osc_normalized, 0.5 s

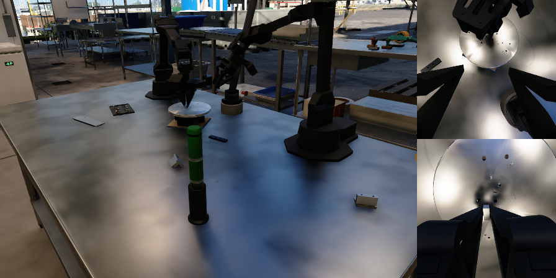R 232 -27 77, 0 -2 -100, -55 83 -1, 8. L 128 46 159, 47 -29 -83, -52 -85 0, 66. Camera 915 945 438, -58 -71 -40, -77 64 -3

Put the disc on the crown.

[-0.001, -0.002, -0.013, -0.003, 0.001, 0.000, 1.00, 0.000, 0.001, 0.002, -0.004, 0.000, -0.001, -1.00]
